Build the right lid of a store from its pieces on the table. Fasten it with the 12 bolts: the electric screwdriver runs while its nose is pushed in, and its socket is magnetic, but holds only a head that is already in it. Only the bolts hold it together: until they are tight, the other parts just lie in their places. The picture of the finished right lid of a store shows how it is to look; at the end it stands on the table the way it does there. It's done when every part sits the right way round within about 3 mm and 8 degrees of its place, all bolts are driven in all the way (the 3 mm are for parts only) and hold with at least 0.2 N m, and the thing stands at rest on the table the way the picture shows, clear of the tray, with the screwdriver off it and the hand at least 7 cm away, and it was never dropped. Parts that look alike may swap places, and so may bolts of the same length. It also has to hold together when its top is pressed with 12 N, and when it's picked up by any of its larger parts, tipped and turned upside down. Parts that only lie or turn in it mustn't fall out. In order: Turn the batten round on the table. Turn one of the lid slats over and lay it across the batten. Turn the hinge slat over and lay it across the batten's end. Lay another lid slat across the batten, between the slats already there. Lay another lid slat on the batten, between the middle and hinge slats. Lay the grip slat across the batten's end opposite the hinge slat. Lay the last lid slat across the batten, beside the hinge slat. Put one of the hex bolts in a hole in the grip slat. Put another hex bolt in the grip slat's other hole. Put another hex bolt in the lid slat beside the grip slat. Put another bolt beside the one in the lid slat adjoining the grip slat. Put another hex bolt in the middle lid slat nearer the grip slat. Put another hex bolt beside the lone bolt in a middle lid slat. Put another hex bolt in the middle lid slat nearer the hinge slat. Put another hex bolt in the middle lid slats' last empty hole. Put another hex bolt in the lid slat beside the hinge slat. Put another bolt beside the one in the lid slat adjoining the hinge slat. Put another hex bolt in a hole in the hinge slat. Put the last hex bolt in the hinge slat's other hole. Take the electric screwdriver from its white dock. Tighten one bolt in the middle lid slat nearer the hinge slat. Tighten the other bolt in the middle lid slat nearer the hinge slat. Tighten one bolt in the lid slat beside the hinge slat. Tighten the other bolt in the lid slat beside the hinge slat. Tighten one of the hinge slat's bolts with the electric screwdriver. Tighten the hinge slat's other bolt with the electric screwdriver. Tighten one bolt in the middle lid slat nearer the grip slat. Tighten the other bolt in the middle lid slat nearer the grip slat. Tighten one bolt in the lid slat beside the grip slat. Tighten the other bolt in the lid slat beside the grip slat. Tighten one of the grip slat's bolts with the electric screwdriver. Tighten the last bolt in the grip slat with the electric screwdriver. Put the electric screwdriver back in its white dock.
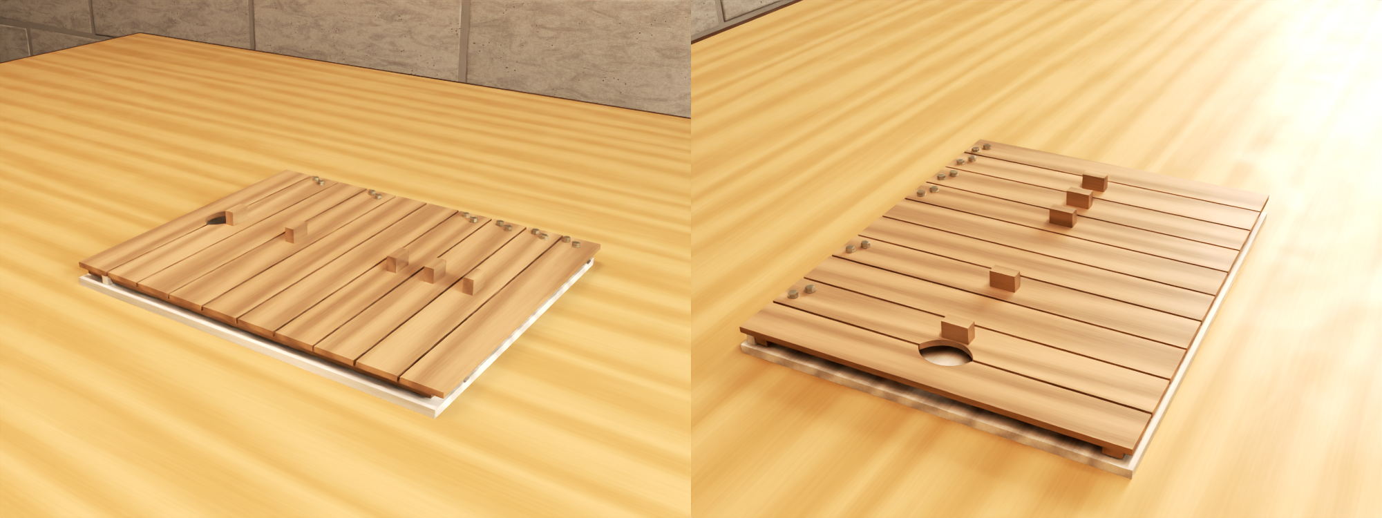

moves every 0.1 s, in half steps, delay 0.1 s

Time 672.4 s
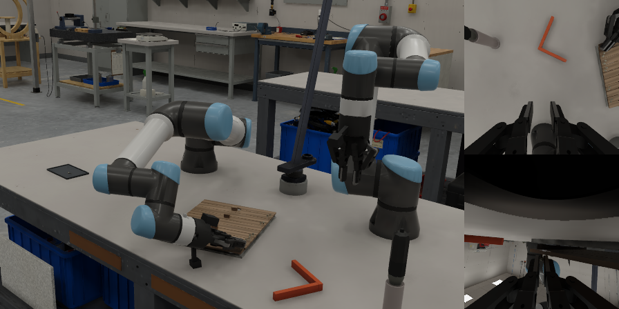C517 R512663587584538540454509588006 L578608569500600498425501566028

hold
R502500499
hold
R501502502
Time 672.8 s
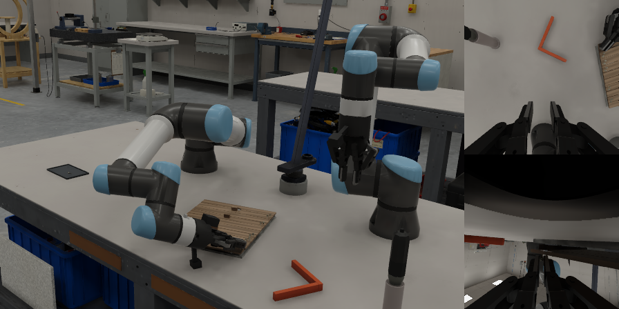C517 R513663586583538540454508588006 L578608569500600498425501566028

hold
R502502499
hold
R503500497
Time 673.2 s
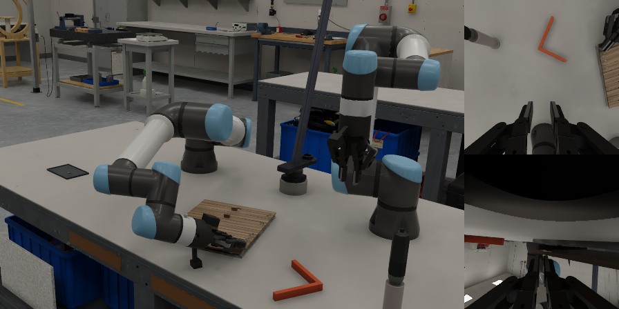C517 R513663586584538540454508588006 L578608569500600498425501566028

R500500500
R499502502
R499502504
hold
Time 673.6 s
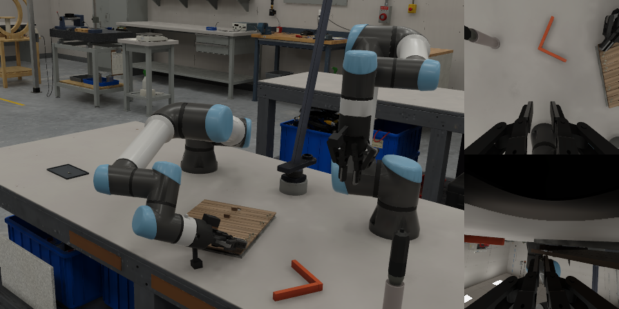C517 R513663586584538540454509588006 L578608569500600498425501566028

hold
R501500498
hold
R502502499
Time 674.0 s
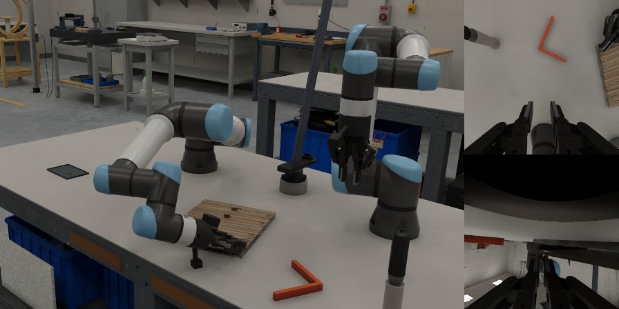C517 R513663586584537540454508588006 L578608569500600498425501566028

hold
R502502501
R499500502
R499502504
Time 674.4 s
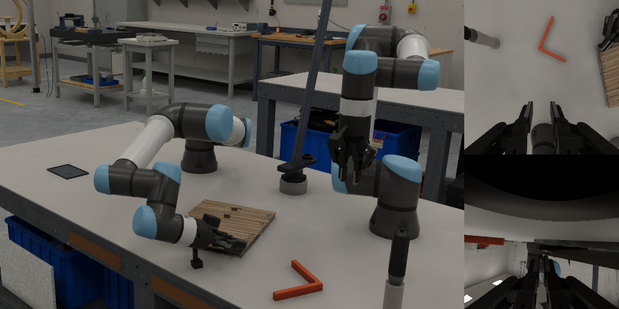C517 R513663586583538540454508588006 L578608569500600498425501566028

hold
R502500501
R502502499
R503502497
